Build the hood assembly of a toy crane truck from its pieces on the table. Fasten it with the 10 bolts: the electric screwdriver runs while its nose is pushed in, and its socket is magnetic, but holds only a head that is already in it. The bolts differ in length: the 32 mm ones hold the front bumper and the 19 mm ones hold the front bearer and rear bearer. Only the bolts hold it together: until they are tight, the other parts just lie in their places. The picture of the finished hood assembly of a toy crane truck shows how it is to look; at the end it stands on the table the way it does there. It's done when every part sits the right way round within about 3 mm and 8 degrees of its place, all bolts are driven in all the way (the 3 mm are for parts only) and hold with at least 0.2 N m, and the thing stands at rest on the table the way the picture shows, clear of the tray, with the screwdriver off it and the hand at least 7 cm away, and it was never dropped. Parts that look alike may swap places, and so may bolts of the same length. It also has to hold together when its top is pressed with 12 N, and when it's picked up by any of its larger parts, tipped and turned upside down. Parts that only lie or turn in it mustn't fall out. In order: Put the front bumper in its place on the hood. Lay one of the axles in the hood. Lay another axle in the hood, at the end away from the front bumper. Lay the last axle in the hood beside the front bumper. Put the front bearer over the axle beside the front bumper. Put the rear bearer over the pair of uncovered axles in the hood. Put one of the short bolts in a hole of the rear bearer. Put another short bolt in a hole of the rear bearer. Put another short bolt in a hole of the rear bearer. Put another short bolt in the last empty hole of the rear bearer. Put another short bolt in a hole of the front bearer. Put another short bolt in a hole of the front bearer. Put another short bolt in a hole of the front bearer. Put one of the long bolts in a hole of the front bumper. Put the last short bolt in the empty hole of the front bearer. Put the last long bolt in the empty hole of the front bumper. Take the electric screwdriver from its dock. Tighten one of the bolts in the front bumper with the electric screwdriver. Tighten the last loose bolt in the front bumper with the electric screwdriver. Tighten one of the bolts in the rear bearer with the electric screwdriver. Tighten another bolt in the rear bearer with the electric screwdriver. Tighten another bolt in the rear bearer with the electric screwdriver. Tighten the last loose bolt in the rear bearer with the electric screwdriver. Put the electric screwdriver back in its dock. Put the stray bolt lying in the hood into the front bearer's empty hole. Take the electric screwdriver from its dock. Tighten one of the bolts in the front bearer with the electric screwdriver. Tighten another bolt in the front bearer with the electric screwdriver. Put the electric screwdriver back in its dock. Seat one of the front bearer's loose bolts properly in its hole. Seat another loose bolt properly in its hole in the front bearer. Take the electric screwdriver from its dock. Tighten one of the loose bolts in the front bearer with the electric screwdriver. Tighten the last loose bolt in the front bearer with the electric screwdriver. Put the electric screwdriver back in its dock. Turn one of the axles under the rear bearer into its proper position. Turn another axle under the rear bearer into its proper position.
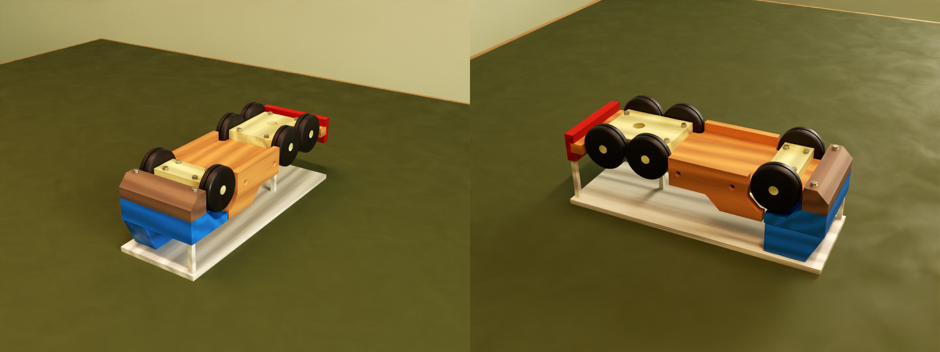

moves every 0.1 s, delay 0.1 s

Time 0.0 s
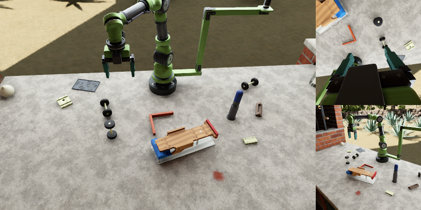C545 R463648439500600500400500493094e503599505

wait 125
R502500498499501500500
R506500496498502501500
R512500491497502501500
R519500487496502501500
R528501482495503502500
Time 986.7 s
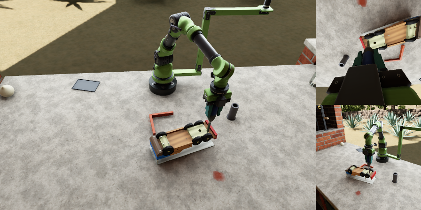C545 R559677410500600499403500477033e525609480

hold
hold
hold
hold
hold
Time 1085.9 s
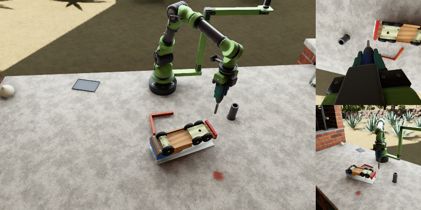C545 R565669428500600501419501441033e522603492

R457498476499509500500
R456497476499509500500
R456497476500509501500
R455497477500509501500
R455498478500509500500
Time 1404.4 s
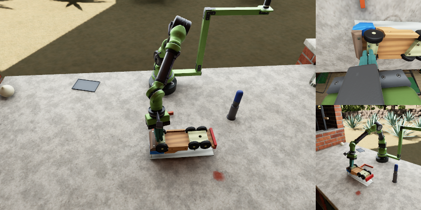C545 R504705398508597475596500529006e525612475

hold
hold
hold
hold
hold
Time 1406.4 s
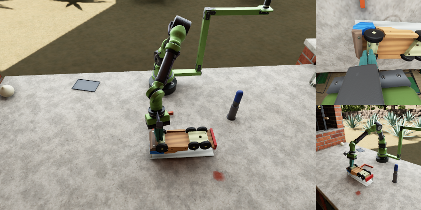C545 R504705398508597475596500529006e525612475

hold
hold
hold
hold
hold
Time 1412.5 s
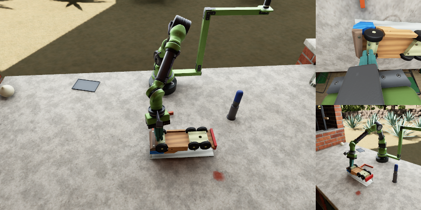C545 R504704398508597475596500529006e525611476

hold
hold
hold
R500499500
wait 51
R500500500501501500500
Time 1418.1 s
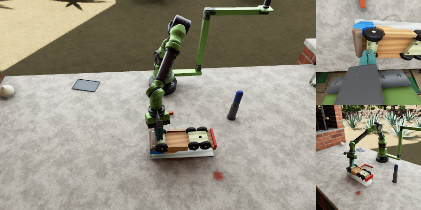C545 R504704398508597475596500529006e525611476

R500500499501503500500
R500500498501505500500
R500500498502506499500
R500500498503507499500
R500501498503508499500
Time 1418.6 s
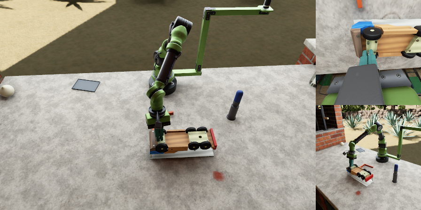C545 R504704398507597478598498521006e527613474

R500501498502508499500
R500500499502506499500
R500500499501504499500
R500500499501502500500
hold
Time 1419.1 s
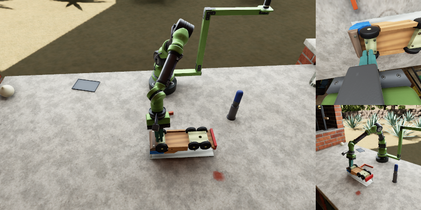C545 R504704397506598480599496511006e528614473

R500500500500500500500
hold
hold
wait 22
R500500500498501501500
R500500500497502503500
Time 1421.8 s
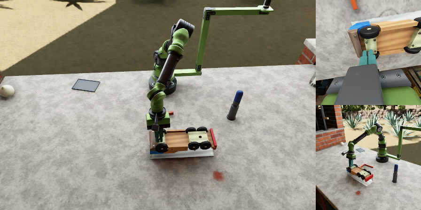C545 R504704397505598479599497510006e529614473

R500500500497503503500
R500500500498503503500
hold
hold
hold
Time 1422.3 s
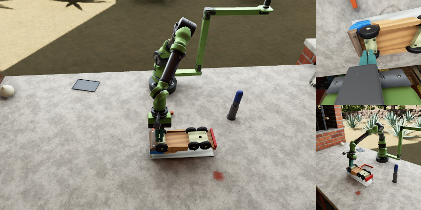C545 R504704397501597476600501507006e531614475

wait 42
R500502500
R500503500
R500503500
R500502500
R500502501
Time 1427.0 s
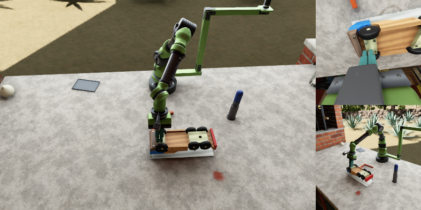C545 R504705397501597476600501507006e531614474

hold
R500501500
R500501500
hold
hold
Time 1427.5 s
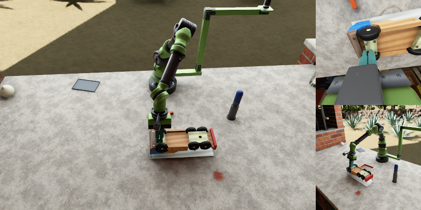C545 R504706397501597476600501507006e531614474

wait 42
R500500500501500500500
R500500500503500500500
R500501500504500500500
R500502500504500500500
hold
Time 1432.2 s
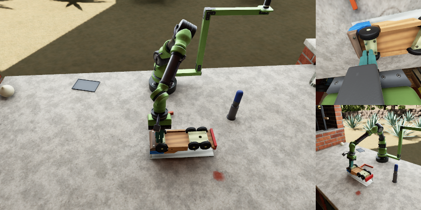C545 R504706397501598480600501507006e531616472

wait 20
R500500500500500500514
R500500500500500500504
hold
hold
hold
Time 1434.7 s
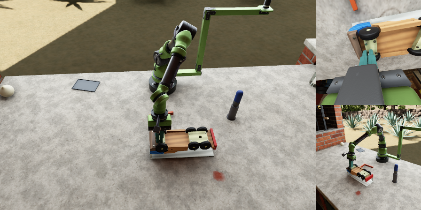C545 R504706397501598481600501507010e531616472

hold
R500498500
R500495500
R500492500
R500489500
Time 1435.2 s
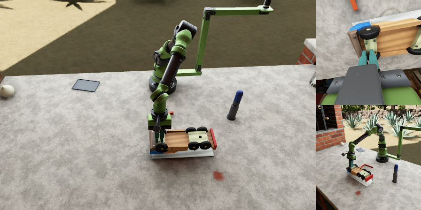C545 R504704397501598481600501507010e531615473

R500489500
R500490500
R501493500
hold
R500500500
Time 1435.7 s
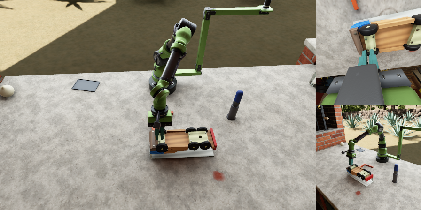C545 R504700397501598481600501507010e531614474

hold
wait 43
R500497500
R500492500
R502483500501493502500
R505476501501485503500
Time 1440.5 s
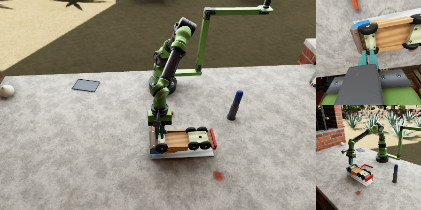C545 R504697397500598482599502511010e530613476

R511473504501477504500
R518473507501470505500
R524476509502466506500
R528480510502466506540
R530483512502466505540
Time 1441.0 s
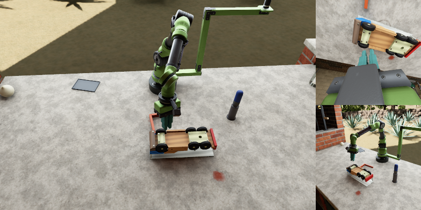C545 R513684400500599484583509555010e528608482

R531486514502466505540
R533488515502466505540
R535490515502465505526
R535491516502465504500
R536492517502466504500
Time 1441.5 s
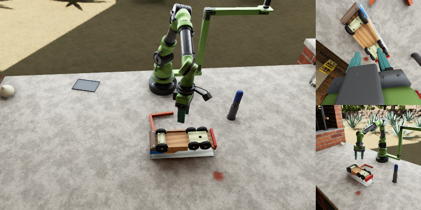C545 R530677408500599487532512594051e527604491

R537494518502466504500
R537495518502466504500
R536495519502465503500
R536495519501465503500
R536496520501466503500
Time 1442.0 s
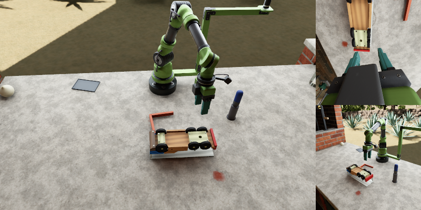C545 R552674418500600490462509592056e526603497

R536497521502466503500
R535498521502465503500
R535499521502465503500
R534500522502466502500
R533500522502466502500
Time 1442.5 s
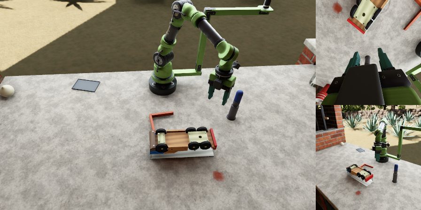C545 R571673430500600493414503550056e529603498

R532500522502465502500
R532501522502465502500
R531502522501465501500
R530503522501466501500
R528504521502466501500e512504501
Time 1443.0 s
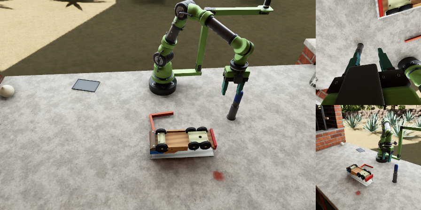C545 R587674442500600496401500488056e533604498

R527505520502465501500
R524506519502465501500
R521507517501466501500
R517509514501469500500
R513509511501473500500
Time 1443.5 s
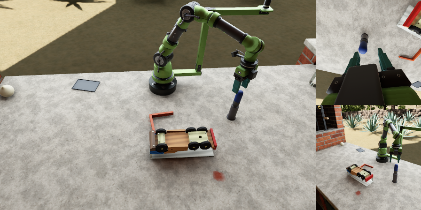C545 R599677451500600499423499436056e538606498

R507508506501480500500
R503506503501487500500
R501503501501494500500
hold
hold
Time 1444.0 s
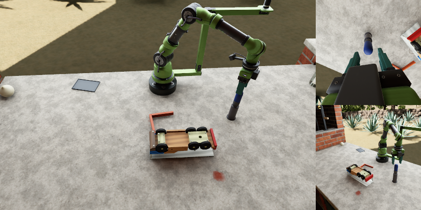C545 R602680453500600500443500418056e539607497

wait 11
R500501500
R500504500
R500508500
R500515500
R500521500
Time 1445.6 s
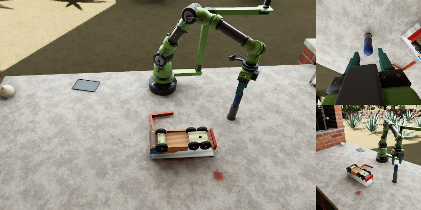C545 R602682453500600500443500418056e540607496

R501525500
R501526500
R500526501
R500524501
R500517500
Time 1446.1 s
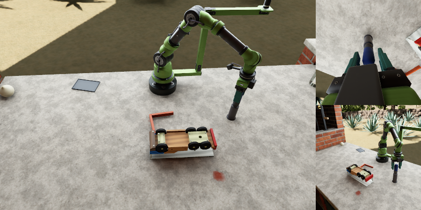C545 R602696453500600500443500418056e543609494

R500510500
R500505500
hold
hold
R500500500500500500460
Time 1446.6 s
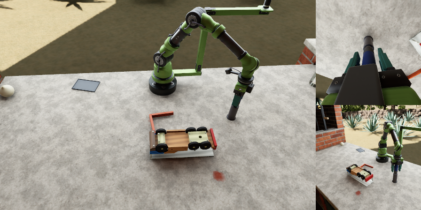C545 R602700453500600500443500418056e544610493

R500500500500500500460
R500500500500500500460
hold
R500499500500500500460
R500500500500500500490
R500500500500500500490
R500500500500500500490
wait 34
R500498500
R500495500
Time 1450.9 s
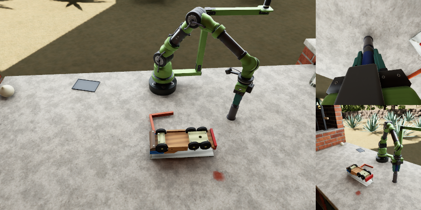C545 R602700453500600500443500418033e544610493

R500488500
R500478500
R500469500
R500461500
R499457498
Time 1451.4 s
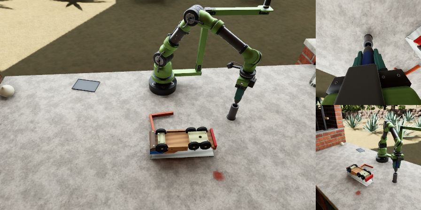C545 R602687453500600500443500418033e540607496

R494457494500503500500
R485463487500507500500
R472475477500510500500
R462487470500511500500
R458493468500511500500
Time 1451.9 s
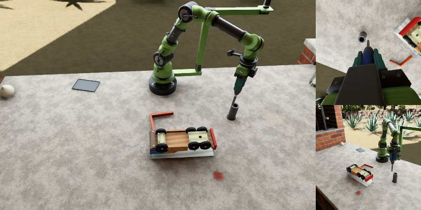C545 R591671444500600500433500426033e534605496

R458494469500510500500
R457495469500510500500
R457496469500510501500
R456497470500509501500
R455497472499509500500
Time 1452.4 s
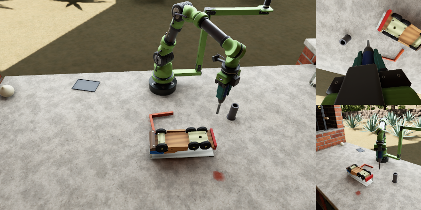C545 R570669429500600501421500438033e528604495

R455497473499509500500
R455498474500509500500
R455498474500508500500
R454498474500508500500
R453498475500509501500
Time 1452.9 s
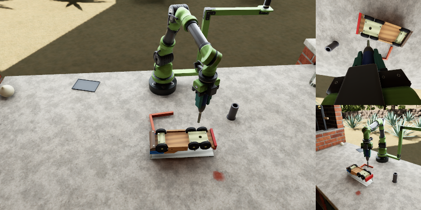C545 R543668414500600500412500453033e523605489

R452498476500509500500e497505486
R452498477499509500500
R452498479499510500500
R452498480500510501500
R454499481500510500500
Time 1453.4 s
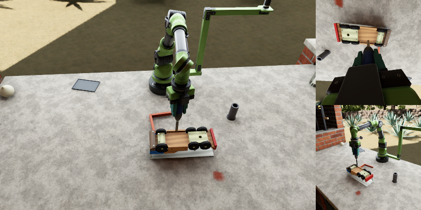C545 R517667402500600500405500469033e520608480

R460499484500511500500
R468502488500510500500
R482511493500506501500
R494517497
R500515499499501500500
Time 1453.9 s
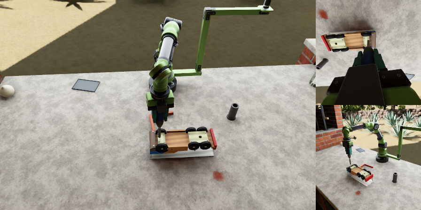C545 R504671396500600500402500482033e516612473

R501510500
R500504501500500500500
hold
R500499500
hold
hold
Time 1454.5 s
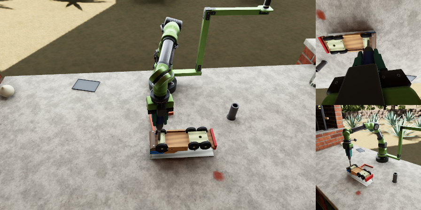C545 R504674396500600500401500483033e517612473

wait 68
R500501500
R500504499
R500506499
R500507500
R500506500
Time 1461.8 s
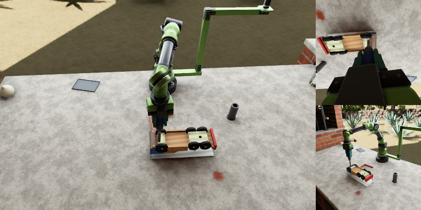C545 R504676396500600500401500483033e517612473

R500508500
hold
hold
hold
R500505500
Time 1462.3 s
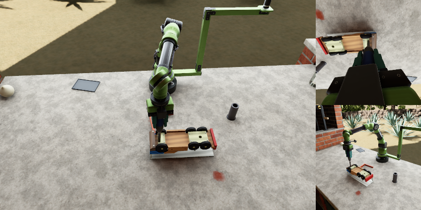C545 R504677396500600500402500483033e517612472

R500505500
R500505500
R500505500
R500506500
hold
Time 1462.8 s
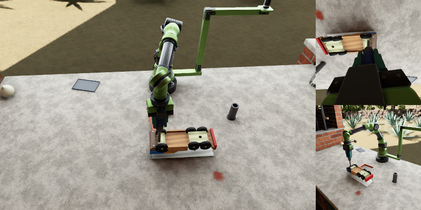C545 R504678396500600500402500483033e517612473

hold
R500506500
hold
R500506500
hold
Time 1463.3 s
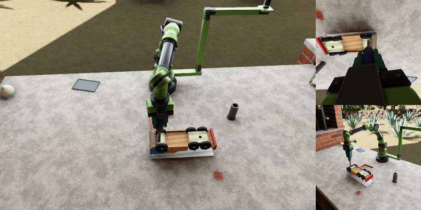C545 R504678396500600500402500483033e517612473

R500506500
hold
R500507500
hold
hold
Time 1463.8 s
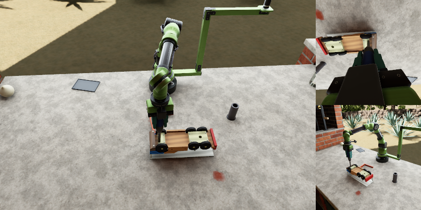C545 R504678396500600500402500483033e517612473

R500506500
hold
R500506500
hold
R500506500
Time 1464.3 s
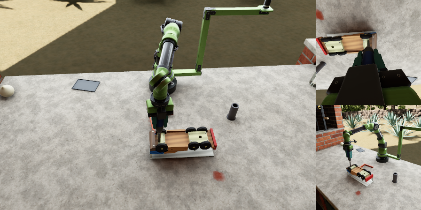C545 R504678396500600500402500483033e517612473

hold
R500506500
hold
R500506500
hold
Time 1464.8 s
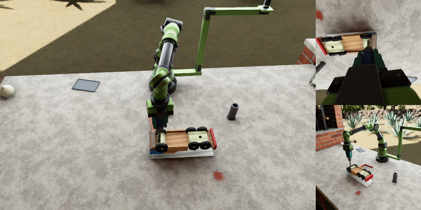C545 R504678396500600500402500483033e517612472

R500506500
hold
Re484498502
hold
hold
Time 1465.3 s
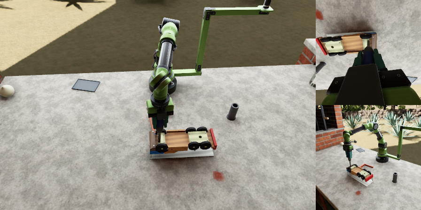C545 R504678396500600500402500483033e514612473

R500506500
hold
R500506500
hold
R500506500
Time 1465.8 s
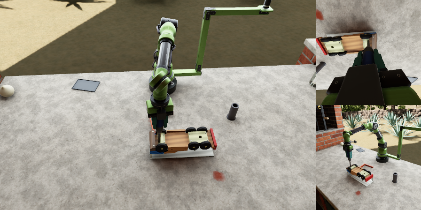C545 R504679396500600500401500483033e513612473

hold
R500507500
hold
R500506500
hold
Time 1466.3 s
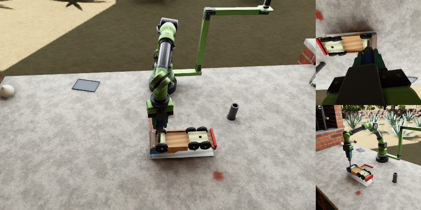C545 R504679396500600500401500483033e513612473

hold
R500506500
hold
R500506500
hold
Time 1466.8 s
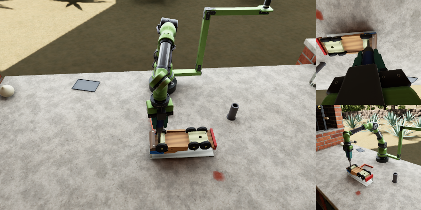C545 R504679396500600500401500483033e513612473

R500506500
hold
R500506500
hold
R500506500
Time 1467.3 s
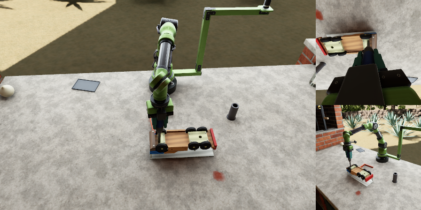C545 R504679396500600500401500483033e513612473

hold
hold
Re495500500
hold
hold
